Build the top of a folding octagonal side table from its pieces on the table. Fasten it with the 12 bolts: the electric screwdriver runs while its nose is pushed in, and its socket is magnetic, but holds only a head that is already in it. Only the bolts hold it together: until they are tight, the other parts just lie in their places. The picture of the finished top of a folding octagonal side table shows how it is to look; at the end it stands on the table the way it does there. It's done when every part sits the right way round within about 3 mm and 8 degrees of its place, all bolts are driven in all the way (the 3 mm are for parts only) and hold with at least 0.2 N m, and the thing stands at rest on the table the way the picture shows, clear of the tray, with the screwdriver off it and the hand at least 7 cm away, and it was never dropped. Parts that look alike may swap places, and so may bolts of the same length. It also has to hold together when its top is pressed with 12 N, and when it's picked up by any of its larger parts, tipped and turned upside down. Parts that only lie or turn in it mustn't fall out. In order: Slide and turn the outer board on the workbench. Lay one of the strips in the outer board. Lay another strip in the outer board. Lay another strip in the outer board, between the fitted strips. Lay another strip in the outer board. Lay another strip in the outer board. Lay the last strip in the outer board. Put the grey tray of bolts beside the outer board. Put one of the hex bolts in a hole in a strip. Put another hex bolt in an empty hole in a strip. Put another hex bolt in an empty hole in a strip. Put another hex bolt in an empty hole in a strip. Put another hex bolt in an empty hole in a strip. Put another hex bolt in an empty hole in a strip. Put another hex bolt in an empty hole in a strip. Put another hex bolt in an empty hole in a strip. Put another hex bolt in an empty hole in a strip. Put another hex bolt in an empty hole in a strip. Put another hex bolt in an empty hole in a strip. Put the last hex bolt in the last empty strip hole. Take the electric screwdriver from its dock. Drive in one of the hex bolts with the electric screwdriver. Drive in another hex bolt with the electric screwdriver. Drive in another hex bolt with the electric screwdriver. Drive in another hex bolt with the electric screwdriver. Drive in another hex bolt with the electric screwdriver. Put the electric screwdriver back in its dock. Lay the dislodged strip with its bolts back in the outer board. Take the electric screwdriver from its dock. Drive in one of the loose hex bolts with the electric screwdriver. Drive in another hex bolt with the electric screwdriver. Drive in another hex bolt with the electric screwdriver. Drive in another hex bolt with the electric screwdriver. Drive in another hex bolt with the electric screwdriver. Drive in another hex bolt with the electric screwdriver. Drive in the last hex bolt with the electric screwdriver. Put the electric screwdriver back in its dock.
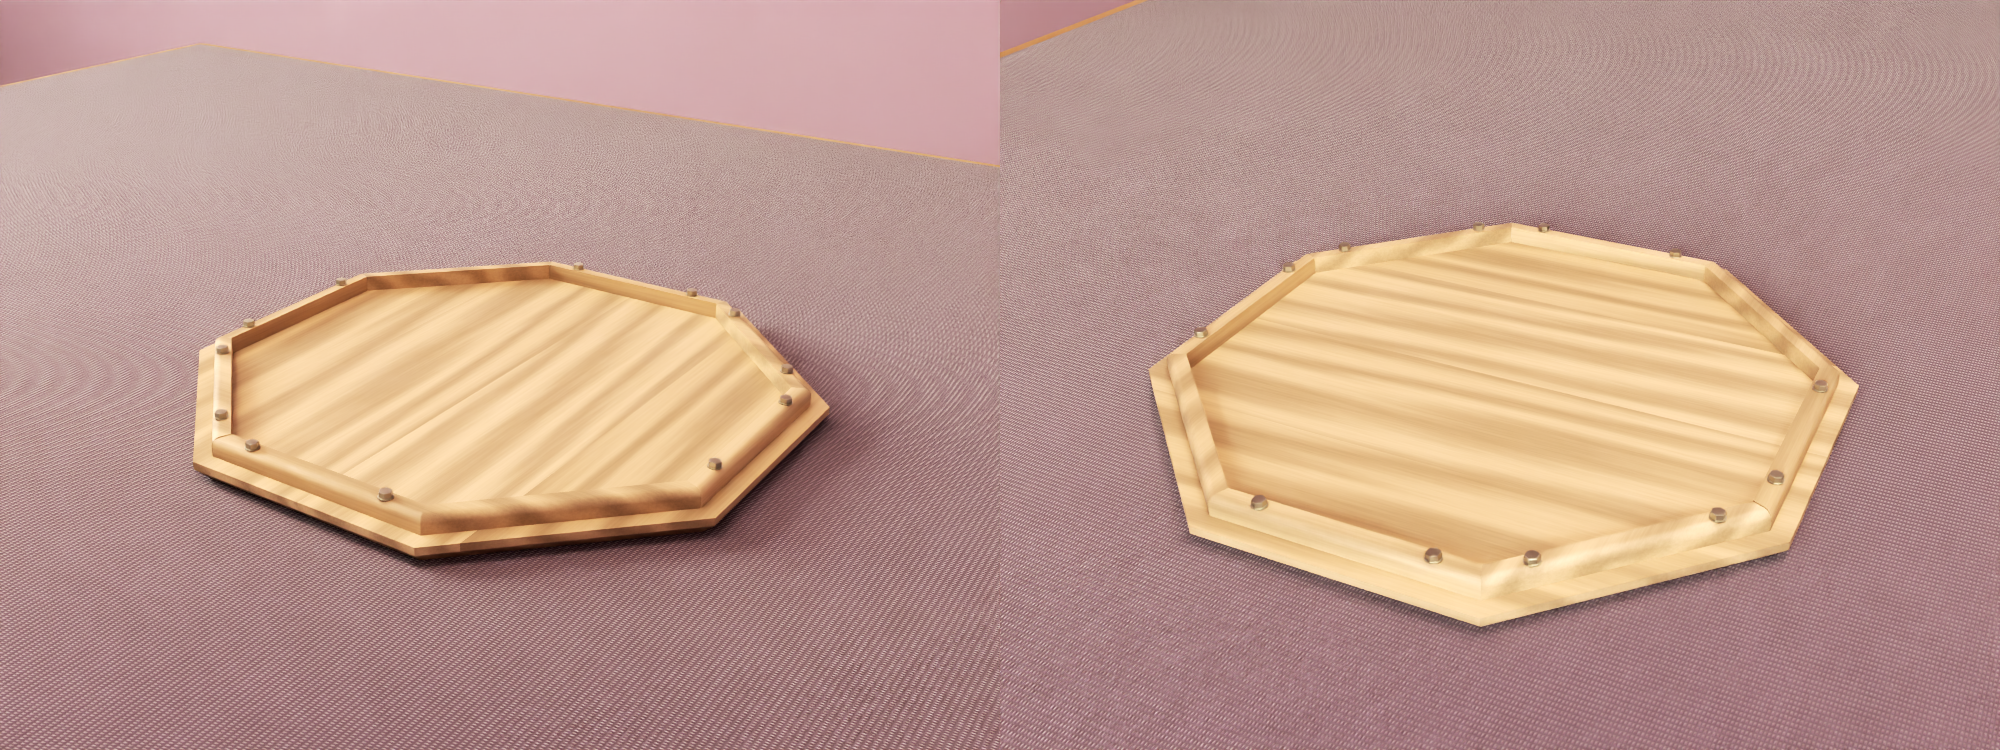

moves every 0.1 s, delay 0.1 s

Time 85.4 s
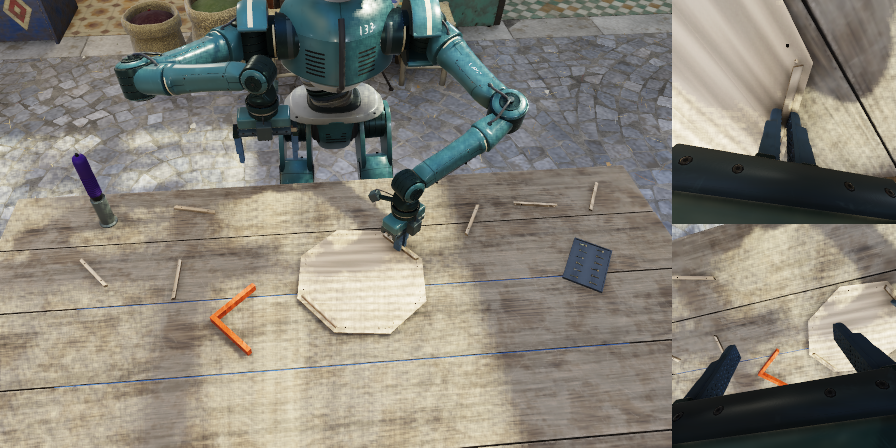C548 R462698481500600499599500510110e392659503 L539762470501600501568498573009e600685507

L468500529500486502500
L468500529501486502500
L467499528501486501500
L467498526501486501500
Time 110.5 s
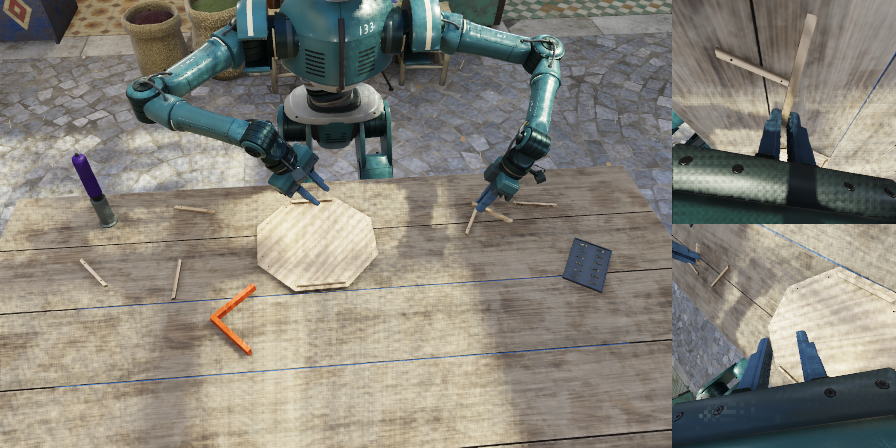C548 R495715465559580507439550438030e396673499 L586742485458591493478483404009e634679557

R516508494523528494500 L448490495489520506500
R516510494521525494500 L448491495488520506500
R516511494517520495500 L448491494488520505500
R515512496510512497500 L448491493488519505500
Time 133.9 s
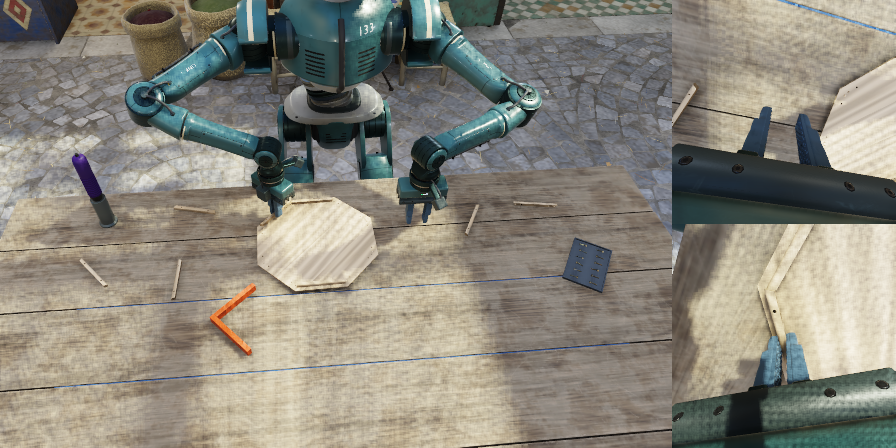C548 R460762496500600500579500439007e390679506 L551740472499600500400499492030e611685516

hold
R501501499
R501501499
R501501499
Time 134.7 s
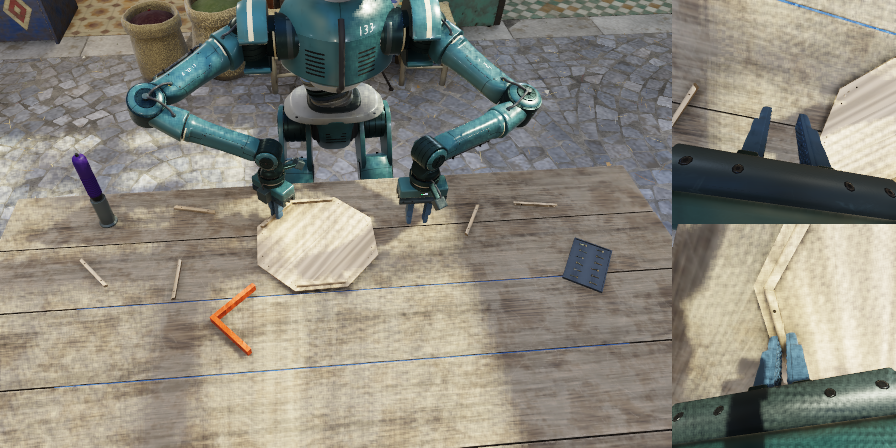C548 R461763496500600500579500438007e390679506 L551740472499600500400499492030e611685516

hold
R500504500
hold
R500503500
R500502500
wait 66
R500501501
R500500501
R499498501
R499497501
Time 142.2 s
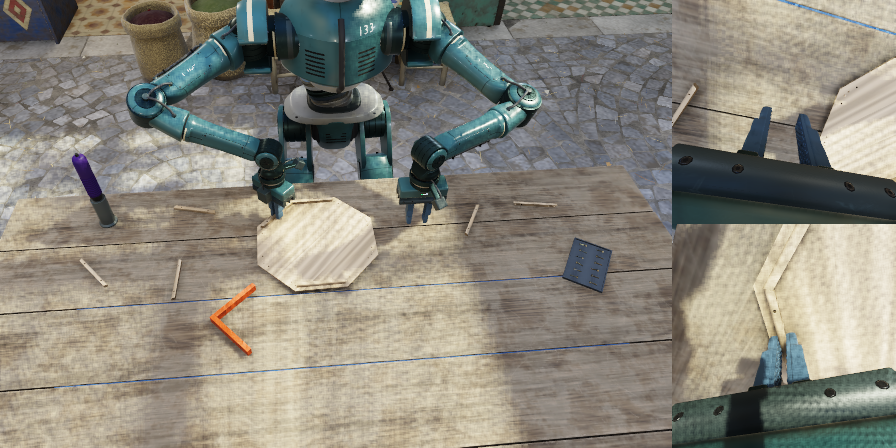C548 R461762496500600500579500439007e390679506 L551740472499600500400499492030e611685516

R499497501
hold
hold
hold
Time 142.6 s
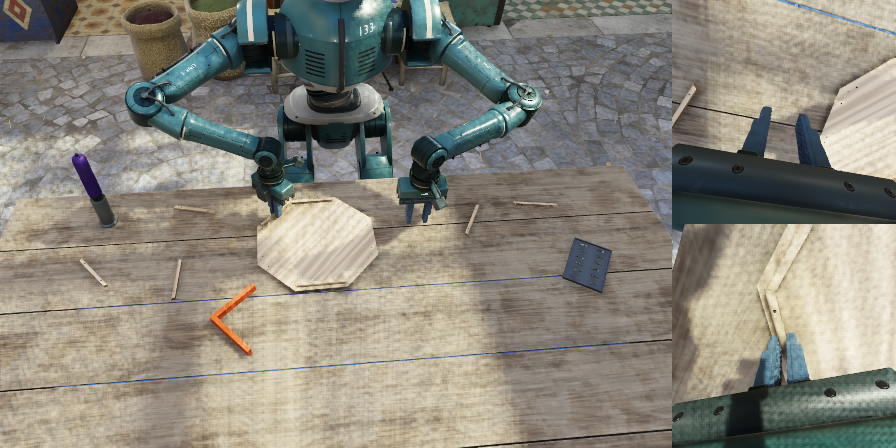C548 R460762496500600500579500439007e390679506 L551740472499600500400499492030e611685516

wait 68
R499500500
R497501500
R497501500
hold
R500501500
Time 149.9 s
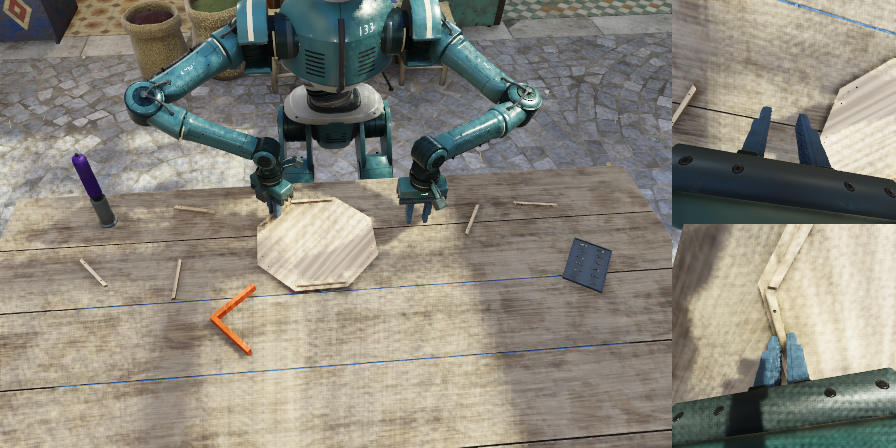C548 R459762496500600500579500439007e389678507 L551740472499600500400499492030e611685516

R501501499
R501501499
R501501499
hold
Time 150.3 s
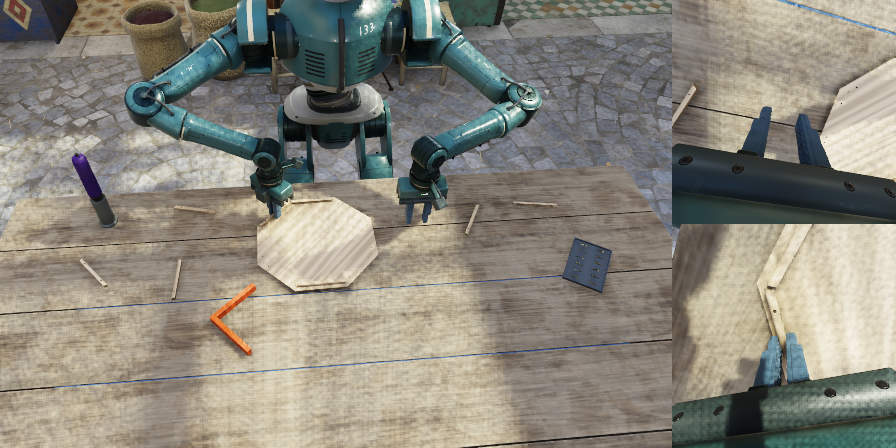C548 R460762496500600500579500439007e389679506 L551740472499600500400499492030e611685516

R500501500
R500502500
R500502500
R500503500
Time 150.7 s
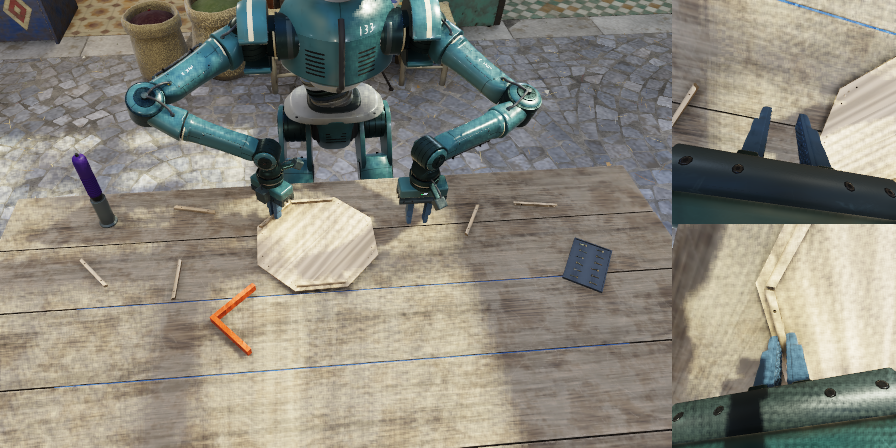C548 R460763496500600500579500439007e389679506 L551740472499600500400499492030e611685516

R500504500
hold
R500503500
hold
R500502501
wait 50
R499501501
R499500501
R499498501
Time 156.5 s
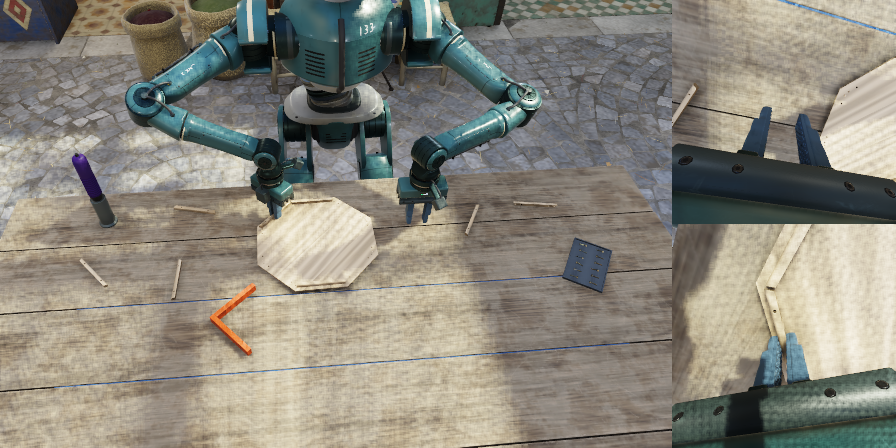C548 R460763496500600500579500439007e389679507 L551740472499600500400499492030e611685516

R499496501
hold
hold
hold
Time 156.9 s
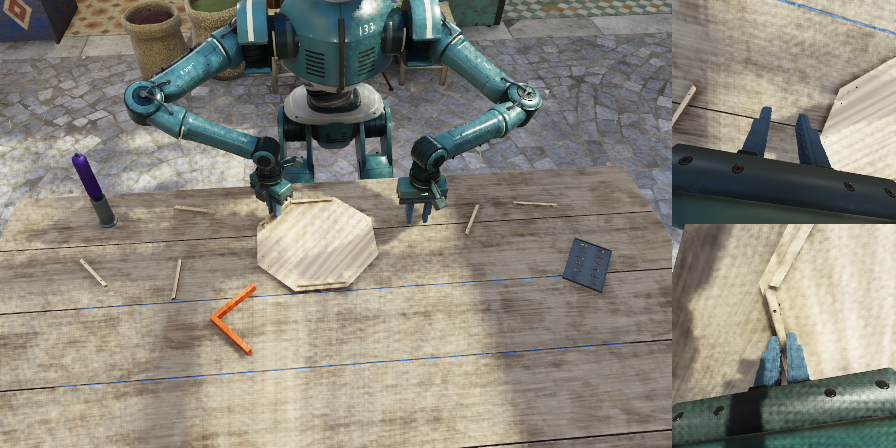C548 R459762496500600500579500439007e389678507 L551740472499600500400499492030e611685516

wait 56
R501500500
R502501501
R502502500
R502502500
R502501499
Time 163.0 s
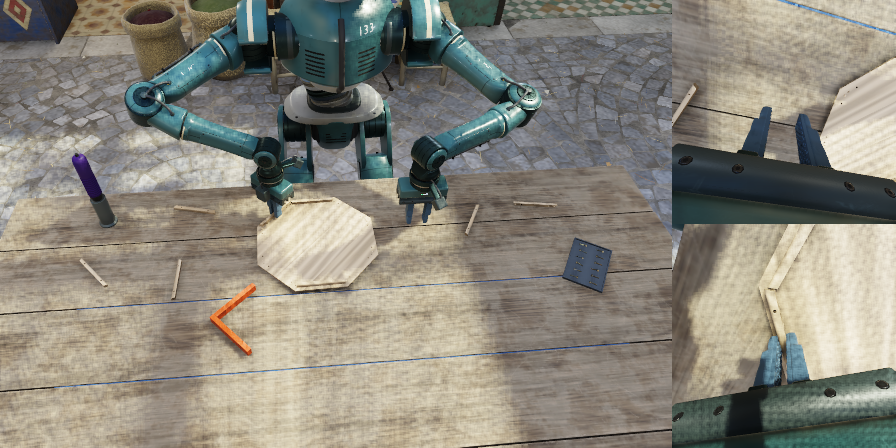C548 R460762496500600500579500439007e389679506 L551740472499600500400499492030e611685516

hold
hold
R500501500
hold
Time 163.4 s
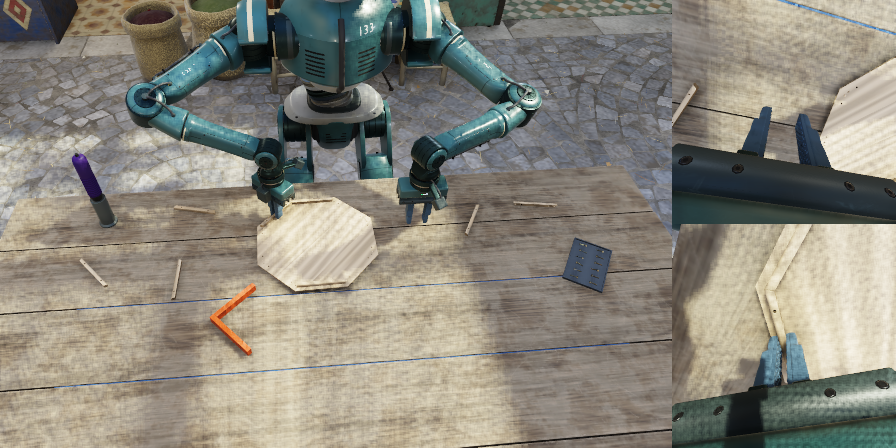C548 R460762496500600500579500439007e390679506 L551740472499600500400499492030e611685516

R500502500
R500502500
R500503500
hold
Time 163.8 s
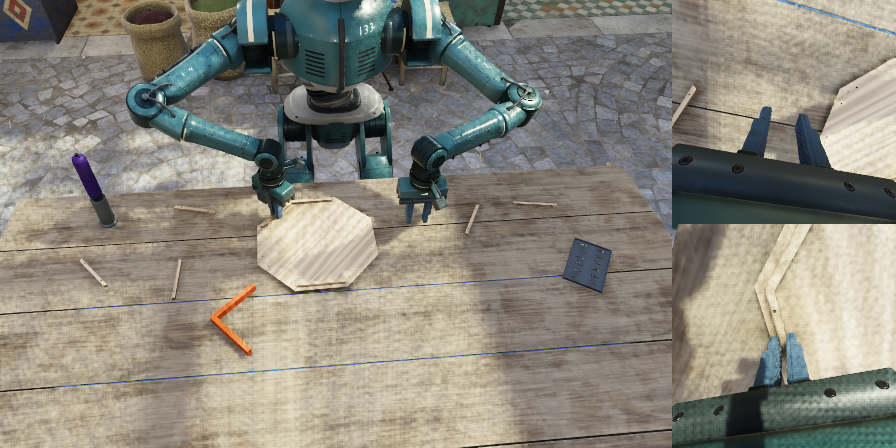C548 R460763496500600500579500439007e390679506 L551740472499600500400499492030e611685516

hold
R500501500
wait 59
R500500500
R500499501
R500498501
R499497501
R499496501
